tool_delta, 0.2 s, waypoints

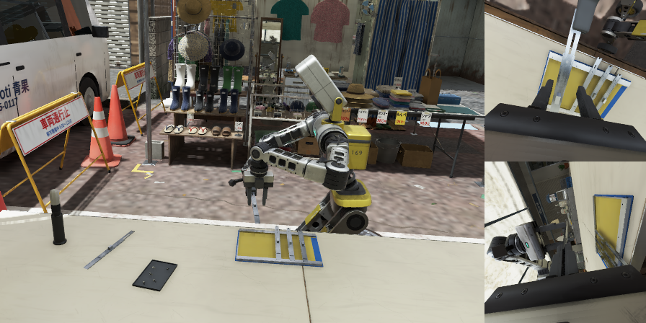R 81 699 1551, 7 0 -100, 1 100 0, 3. L 91 695 1448, 0 100 3, 100 0 8, 45. Base. Camera 1608, 2 34 94, 100 -5 0

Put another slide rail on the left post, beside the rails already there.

R500500500501500501497 L500500500501499500467 B500500500
